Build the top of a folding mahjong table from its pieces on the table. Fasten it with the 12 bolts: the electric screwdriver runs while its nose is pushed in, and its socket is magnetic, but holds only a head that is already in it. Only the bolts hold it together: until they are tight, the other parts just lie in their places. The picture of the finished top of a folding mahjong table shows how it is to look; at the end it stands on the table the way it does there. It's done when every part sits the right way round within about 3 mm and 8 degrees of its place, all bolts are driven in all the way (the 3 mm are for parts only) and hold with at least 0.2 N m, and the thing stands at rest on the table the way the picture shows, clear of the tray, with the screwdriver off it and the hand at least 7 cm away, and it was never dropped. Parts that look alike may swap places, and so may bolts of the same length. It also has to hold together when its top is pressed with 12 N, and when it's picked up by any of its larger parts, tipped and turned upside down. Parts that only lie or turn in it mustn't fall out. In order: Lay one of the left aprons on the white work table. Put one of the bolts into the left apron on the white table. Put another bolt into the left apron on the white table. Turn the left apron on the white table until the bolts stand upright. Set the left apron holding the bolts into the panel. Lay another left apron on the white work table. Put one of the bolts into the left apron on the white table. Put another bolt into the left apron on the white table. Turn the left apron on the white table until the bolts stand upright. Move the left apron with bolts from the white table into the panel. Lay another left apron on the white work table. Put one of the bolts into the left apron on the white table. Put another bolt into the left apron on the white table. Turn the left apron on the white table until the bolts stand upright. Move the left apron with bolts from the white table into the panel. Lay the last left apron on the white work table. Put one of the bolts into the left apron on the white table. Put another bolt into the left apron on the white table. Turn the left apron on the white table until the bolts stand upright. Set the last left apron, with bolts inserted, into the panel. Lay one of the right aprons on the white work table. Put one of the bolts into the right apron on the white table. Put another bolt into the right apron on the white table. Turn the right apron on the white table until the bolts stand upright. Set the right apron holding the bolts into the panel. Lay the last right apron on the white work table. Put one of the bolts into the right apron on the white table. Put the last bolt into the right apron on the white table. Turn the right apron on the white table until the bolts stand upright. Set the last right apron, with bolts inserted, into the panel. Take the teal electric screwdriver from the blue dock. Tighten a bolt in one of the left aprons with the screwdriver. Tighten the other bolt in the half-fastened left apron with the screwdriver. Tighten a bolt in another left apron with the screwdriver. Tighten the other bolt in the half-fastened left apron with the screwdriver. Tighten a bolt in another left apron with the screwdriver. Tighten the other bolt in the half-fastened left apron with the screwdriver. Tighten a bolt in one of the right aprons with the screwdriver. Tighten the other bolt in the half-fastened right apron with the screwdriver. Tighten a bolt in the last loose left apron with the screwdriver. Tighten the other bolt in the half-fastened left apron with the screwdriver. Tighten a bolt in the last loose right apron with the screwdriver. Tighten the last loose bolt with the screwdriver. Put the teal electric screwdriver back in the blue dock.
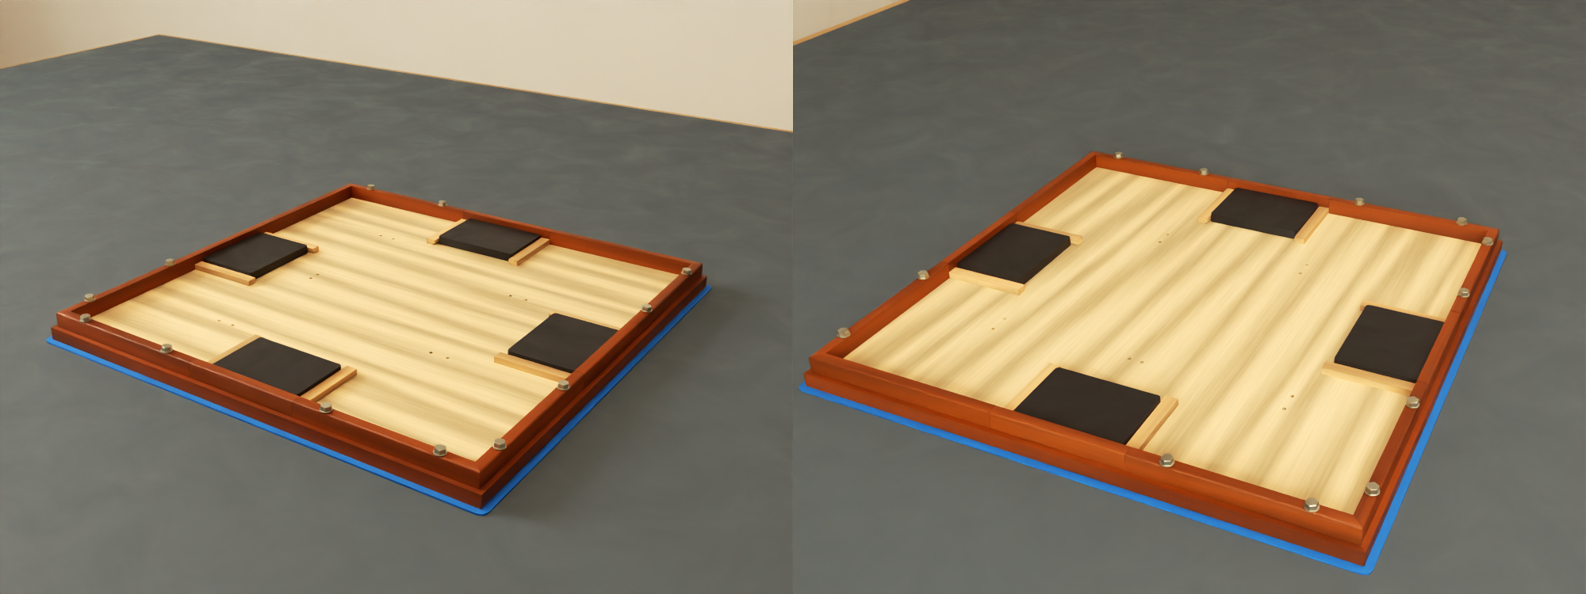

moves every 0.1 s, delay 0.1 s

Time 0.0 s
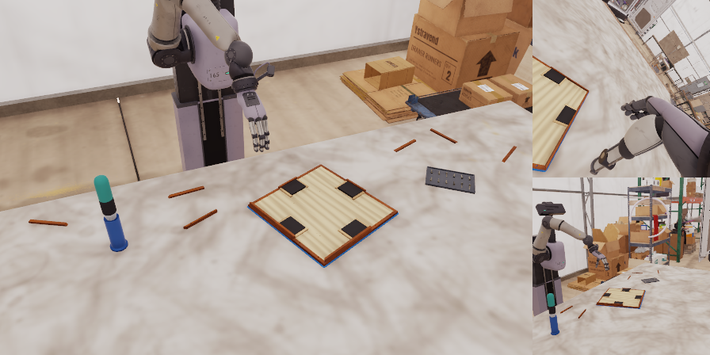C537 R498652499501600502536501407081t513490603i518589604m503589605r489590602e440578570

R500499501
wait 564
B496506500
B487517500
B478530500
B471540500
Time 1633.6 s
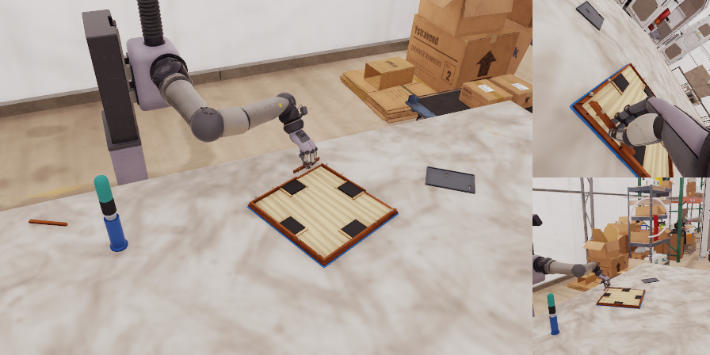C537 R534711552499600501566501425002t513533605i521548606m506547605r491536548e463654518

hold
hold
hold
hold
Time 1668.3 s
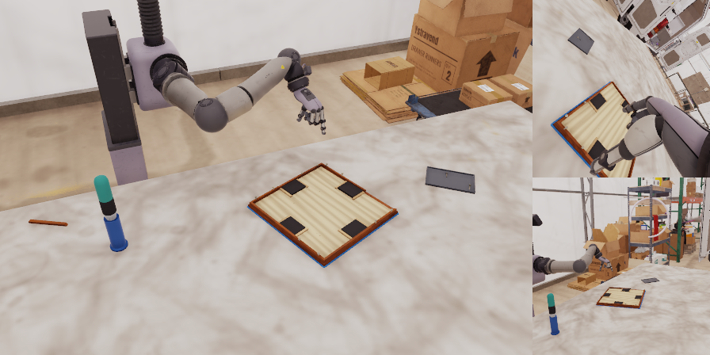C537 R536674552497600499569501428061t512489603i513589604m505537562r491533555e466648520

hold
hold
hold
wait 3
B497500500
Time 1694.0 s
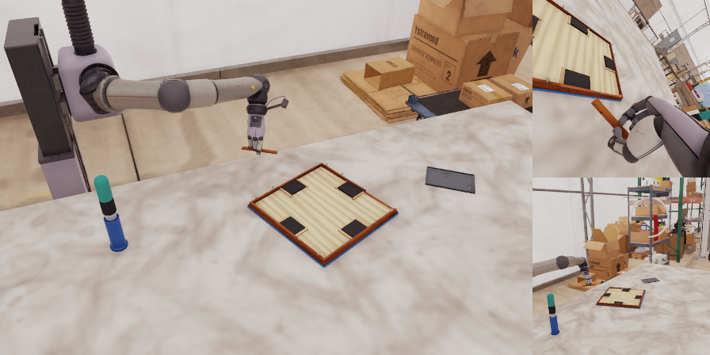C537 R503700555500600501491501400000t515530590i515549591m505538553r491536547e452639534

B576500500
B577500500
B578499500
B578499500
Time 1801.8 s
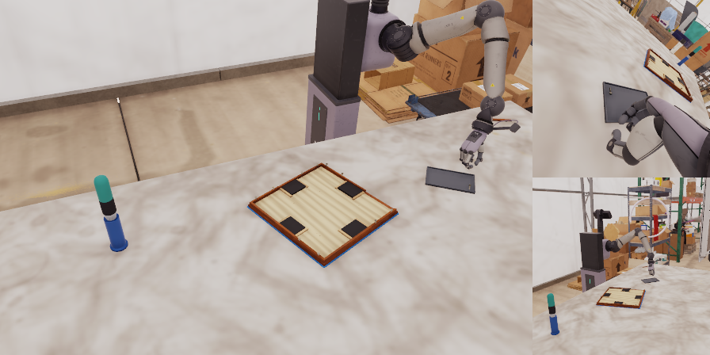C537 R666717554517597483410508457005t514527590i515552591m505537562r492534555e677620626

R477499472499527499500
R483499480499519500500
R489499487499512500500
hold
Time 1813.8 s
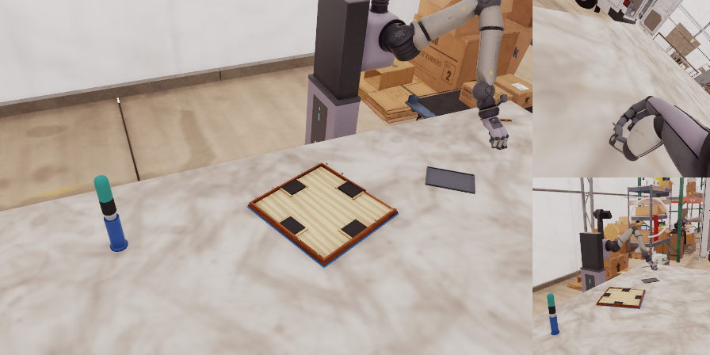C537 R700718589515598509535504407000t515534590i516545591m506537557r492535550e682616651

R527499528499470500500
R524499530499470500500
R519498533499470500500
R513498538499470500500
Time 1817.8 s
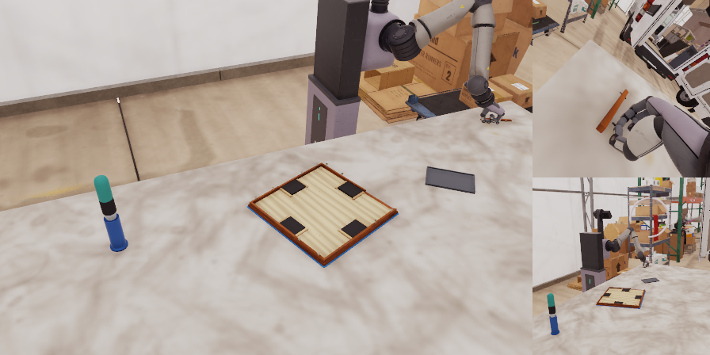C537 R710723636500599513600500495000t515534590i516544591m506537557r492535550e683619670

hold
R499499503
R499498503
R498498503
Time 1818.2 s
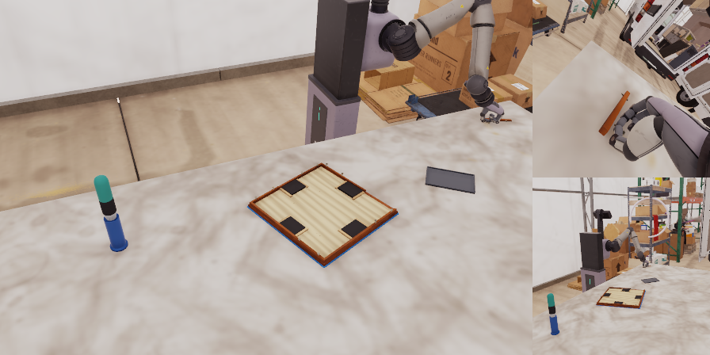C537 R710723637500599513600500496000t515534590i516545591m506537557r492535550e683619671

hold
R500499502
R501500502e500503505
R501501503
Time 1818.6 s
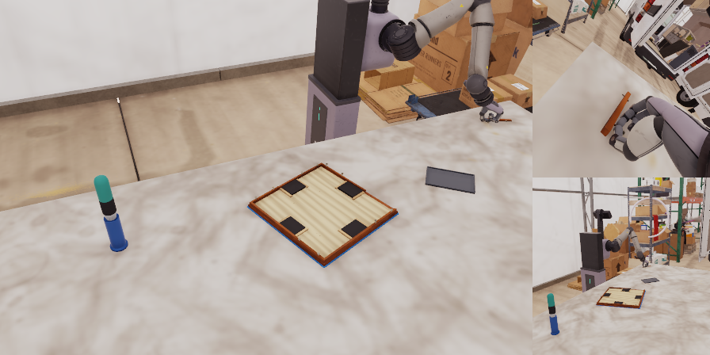C537 R710723637500599513600500496000t515534590i516545591m506537557r492535550e682619672

hold
R500499503
hold
hold
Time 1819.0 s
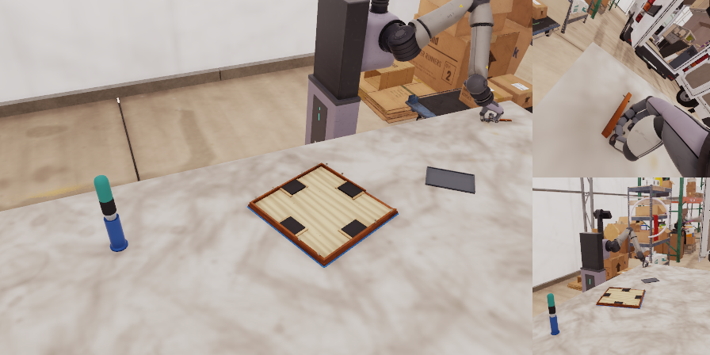C537 R710723638500599513600500496000t515534590i516545591m506537557r492535550e682619673

R499500502
hold
hold
hold
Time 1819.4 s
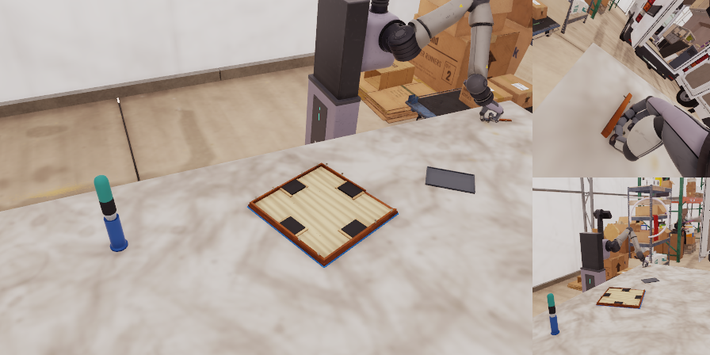C537 R710723638500599513600500495000t515534590i516545591m506537557r492535550e682619673

Rt500501500
hold
hold
hold
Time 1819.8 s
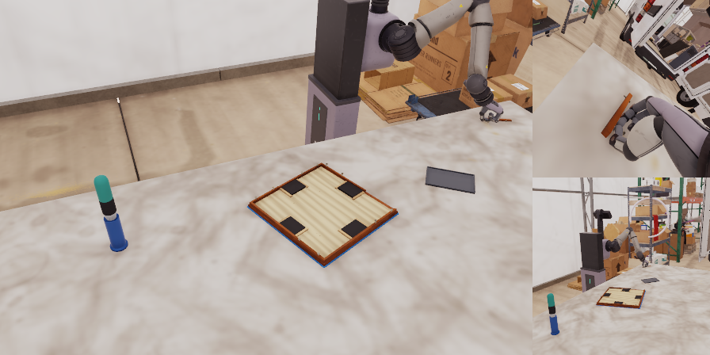C537 R710723639500599513600500496000t515534590i516545591m506537557r492535550e682619673

hold
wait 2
R500499500
R499499499
R499499497
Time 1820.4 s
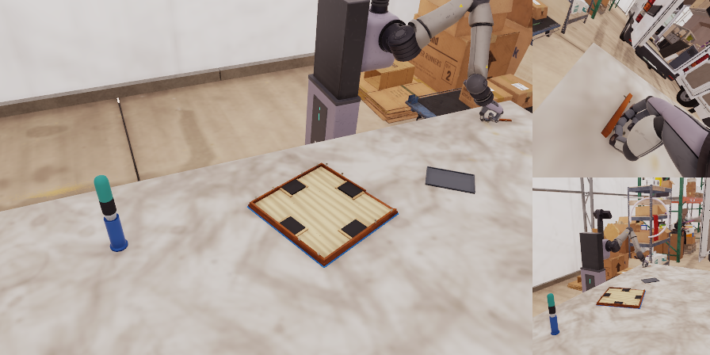C537 R710723638500599513600500496000t515534590i516545591m506537557r492535550e682619673

R499498495499501500500
R499498494499502500500
R498497494500503500500
R498497496t500502499
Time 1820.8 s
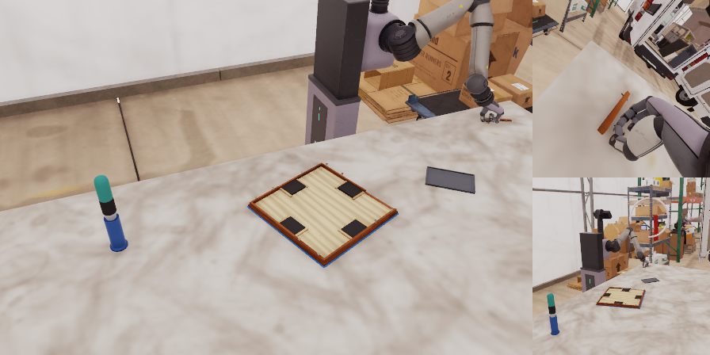C537 R710723637500599512600500494000t515533591i516545591m506537557r492535550e682619672

R498497497500502500500
hold
hold
hold
hold
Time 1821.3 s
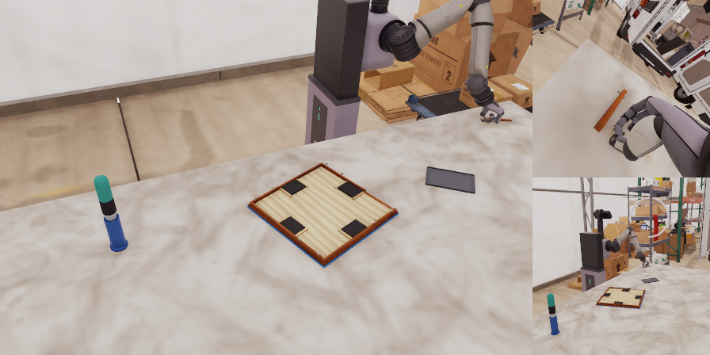C537 R710722635500599512600501492000t515534591i516544591m506537557r492535550e682619672

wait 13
R500500501
R500500502
R501501504
R501501505
R501501506
R500500505500500499500
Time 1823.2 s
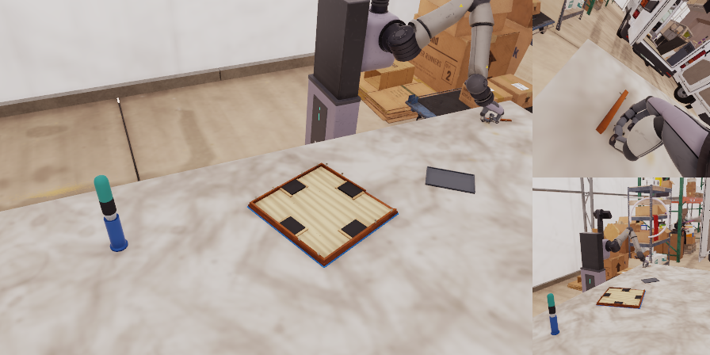C537 R710723637500599512600501492000t515534591i516544591m506537557r492535550e682619672

R500500504
R499499503
R499499503
R499498503
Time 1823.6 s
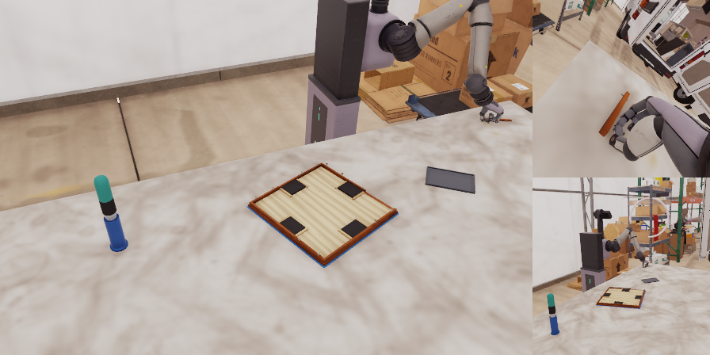C537 R710723638501599512600500492000t515534591i516545591m506537557r492535550e682619673

R499498503
hold
R499500502
R500500502
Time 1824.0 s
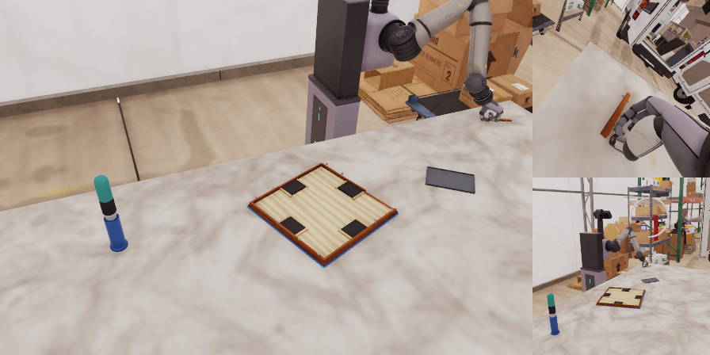C537 R710723638501599512600500492000t515534591i516545591m506537557r492535550e682619674

R500501503
hold
R500500503
R500500503
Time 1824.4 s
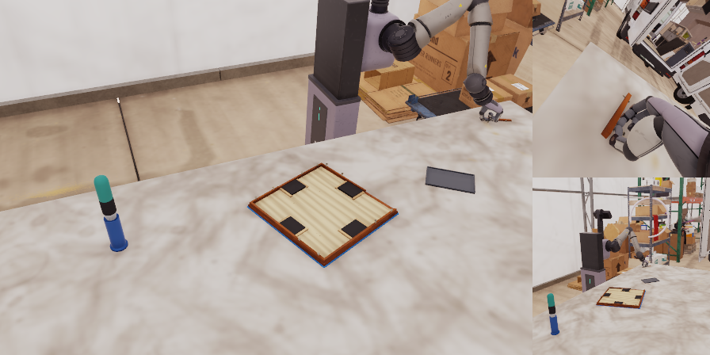C537 R710723639501599512600500492000t515534591i516545591m506537557r492535550e682619674

hold
hold
hold
hold
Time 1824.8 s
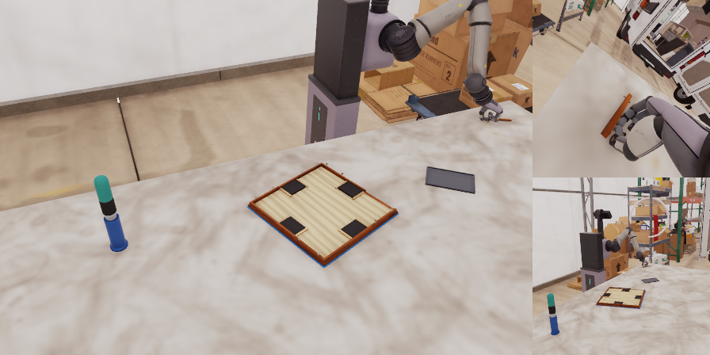C537 R711723639501599512600500492000t515534591i516545591m506537557r492535550e682619674

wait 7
Ri500499499
Rt500501500i500499500
Rt500499500i500501500
Rt500497500i500502500
R500499501t500496500i500504500
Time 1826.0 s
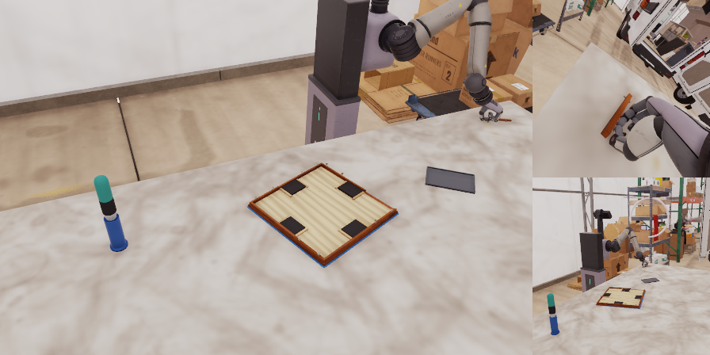C537 R711723639501599512600500492000t515534591i516545591m506537557r492535550e682619674

Rt500495500i499505500
hold
R499499501m500500502r500499502
Rm500500503r500499503
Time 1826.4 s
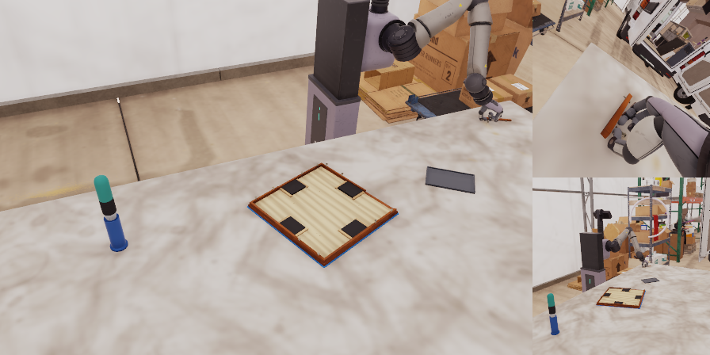C537 R711723640501599513600500492002t515529591i515550591m506537557r492535550e682619674

R499500499m500500504r500499504
R499500496i500501501
R498500492r500500502
R498500490m499500501
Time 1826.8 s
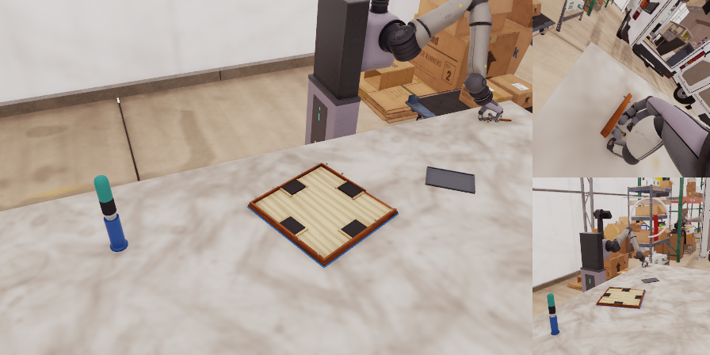C537 R711723639501599512600500492003t515528590i515551591m506536561r492534554e682619674

R498500490
R499500492m500500501
R499500494
R499500496t499499500
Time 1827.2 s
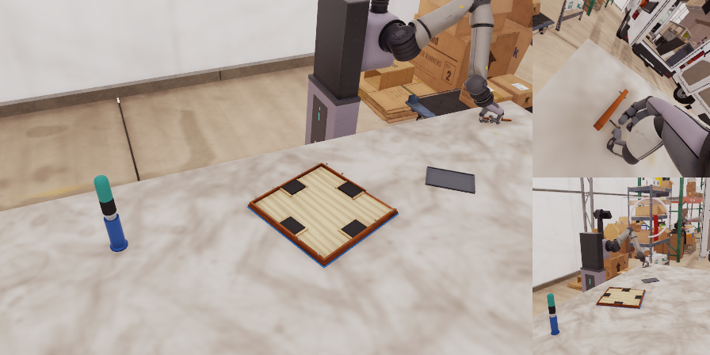C537 R710723635501599513600500492003t515528590i515551592m505536562r492534555e683620671

hold
hold
Ri500499500r500500501
Rt500504500i500495500
hold
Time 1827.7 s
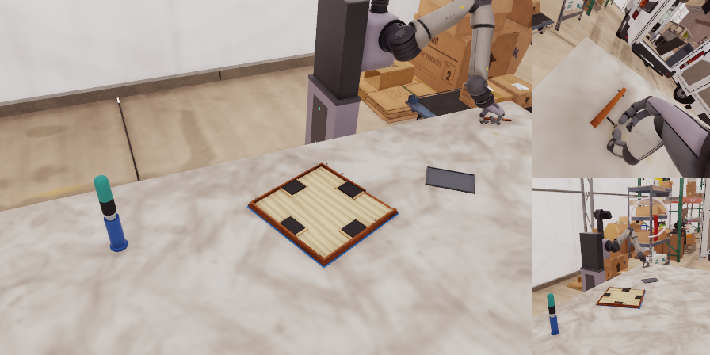C537 R710723635501599512600500492004t514527590i515551592m506536562r492534555e683620670

Rt500504500i500495500
R499500502t500503500i500495500
R499500503t500503500
R499500505t500503500i500496500
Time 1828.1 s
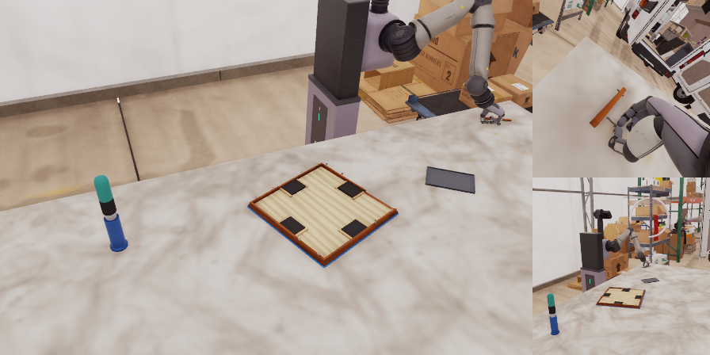C537 R710723635501599512600500492000t514532590i516545592m506536562r492534556e683620670

R500500506t500503500
R501500508t500504500i500498500
R501500508t501502499i501497499r500500499
R501500508t501503499i501496498m500500498r500500497
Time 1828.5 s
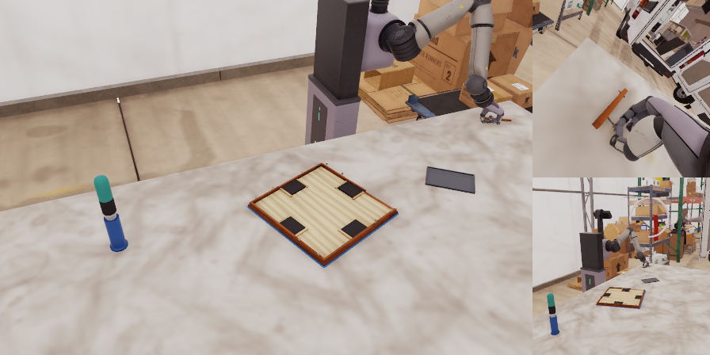C537 R710723636501599512600500492000t514534591i516543592m506536562r492534556e683619672

R500500507t501503498m500500497
R500500507
Rm500500497r500500498
Rr500500498
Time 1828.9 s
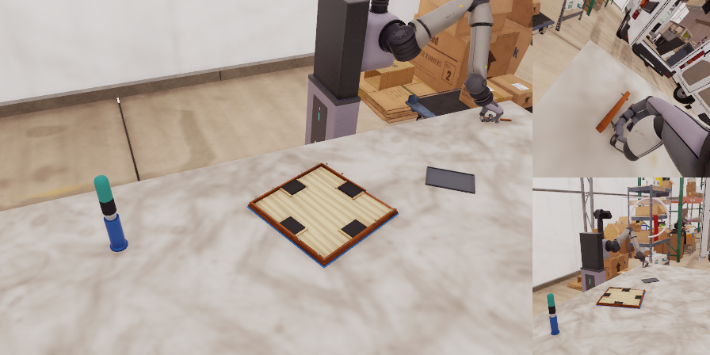C537 R710723638501599512600500492000t514534590i516543592m506536559r492534553e682619673

R500500501m500500497r500500498
R500500499r500501498
hold
Rm500501499
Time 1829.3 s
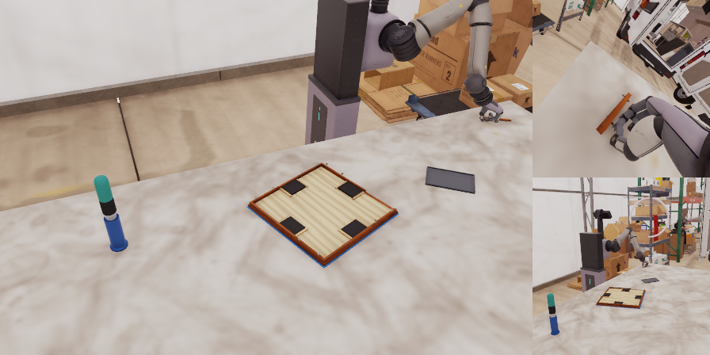C537 R711723638501599513600500492000t514534590i516542592m506536556r492535550e682619673

hold
hold
hold
R499500500
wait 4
R499500500
R498500496
R496501493
hold
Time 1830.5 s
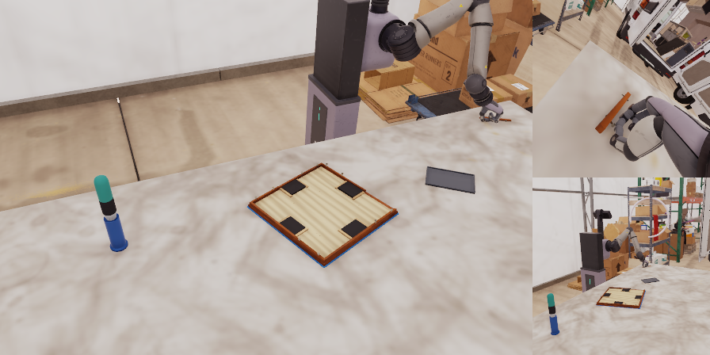C537 R710723637501599512600500492000t514534590i516542592m506537555r492535550e683619672

R498501499
R499501503
R500501505
R500501507
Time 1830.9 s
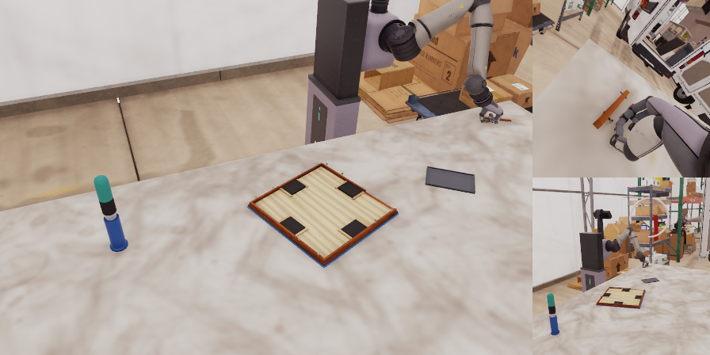C537 R710723637501599512600500492000t514534590i516543592m506537555r492535550e683619672

R501501508
R501501508
R501501507
hold
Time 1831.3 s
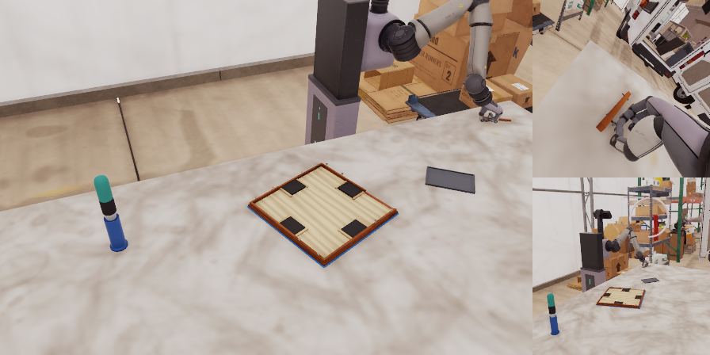C537 R710723638501599512600500492000t514534590i516543592m506537555r492535550e682619673

hold
R500501502
R499501500
hold
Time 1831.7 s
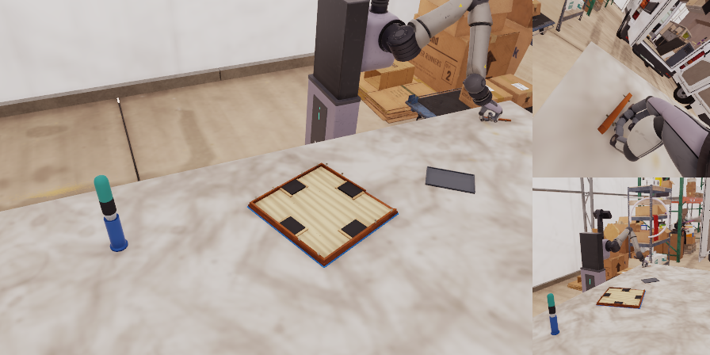C537 R710723639501599512600500492000t514534590i516542592m506537555r492535550e682619673

hold
hold
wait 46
R499499500
R499493500
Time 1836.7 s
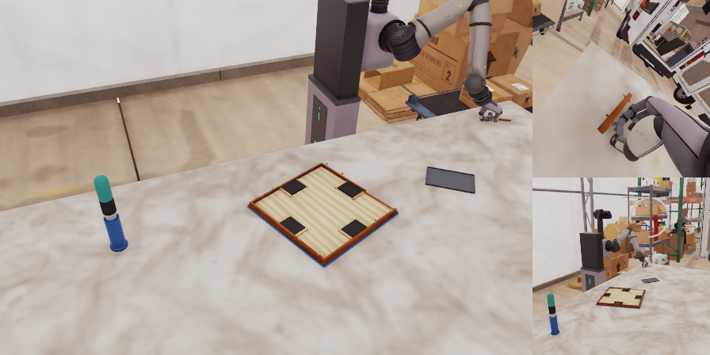C537 R710723639501599512600500492000t514534590i516543592m506537555r492535550e682619673

R500487500500498500500t501502499i500497498
R503482501499491500500t501498499i500502499m500499502r500500501e493489501
R506483502498482500500t501492500i499509500m500500505r500499504
R508488503498472499500t500489502i498513501m500499506r500499505
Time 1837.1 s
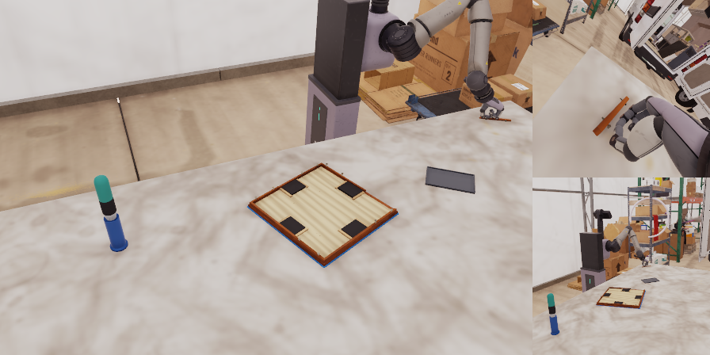C537 R711719639500599512600500501000t515532590i516545591m506537558r492535551e680616673

R510494503497465499500t499491502i498511501m500500505r500499504
R510498503497462499500t500495500
R510499503497461499500r500500501
R510499504497461499500
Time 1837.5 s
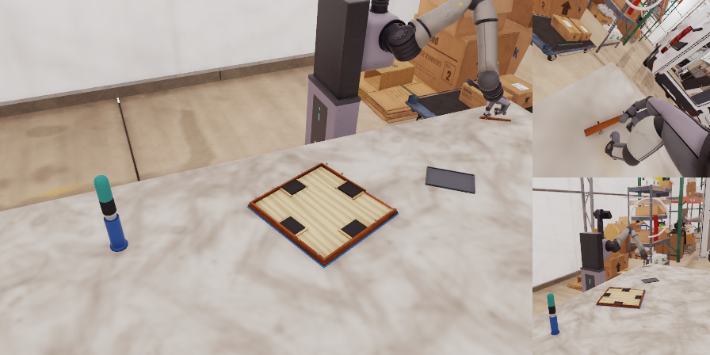C537 R715718640497600508590499543011t515523591i514556592m506537562r492534555e682618669

R510499504497460498500
R510499503498460498500
R509499503498460497500
R509499503498461497500
